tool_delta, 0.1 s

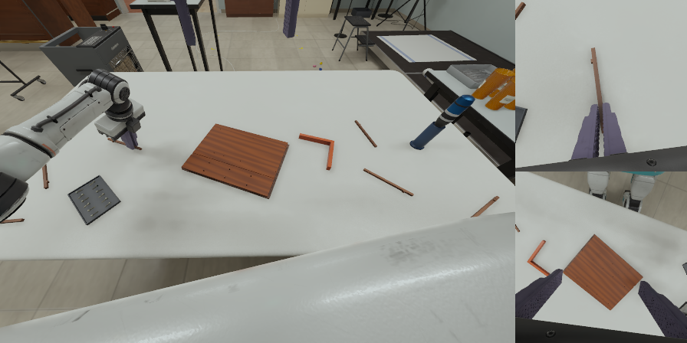R -23 81 298, 0 100 0, -98 0 -20, 128. L -459 456 440, -40 91 14, 34 0 94, 7. Base. Head -12 55. Camera 486, 0 82 57, 100 0 0

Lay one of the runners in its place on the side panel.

R499500502500500501500 L503500494500500500493 B500500500 E500500
